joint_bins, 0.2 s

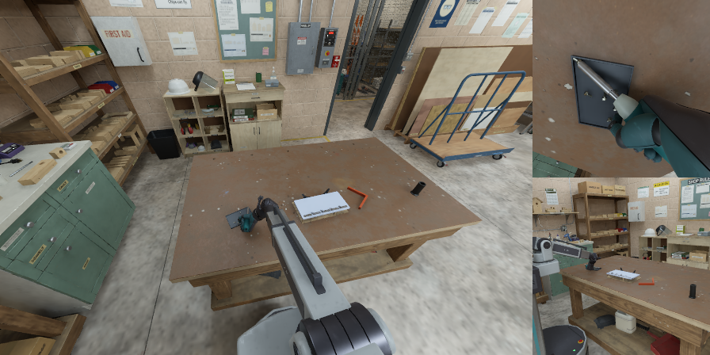R joints -4 69 88 48 -69 91, 613 218 39, 18 97 -15, -15 -13 -98, 0, tips 36 65 102, 19 31 74, 5 28 74, -8 26 68, -20 27 68. Torso joints 645. Base. Camera 36 156 872, 73 -13 -67, -18 -98 0

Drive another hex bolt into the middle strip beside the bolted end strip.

128 128 126 128 127 128 0 128 129 128 128 128 128 128 128 128 127 128 129 128 128 128 128 128 128 128
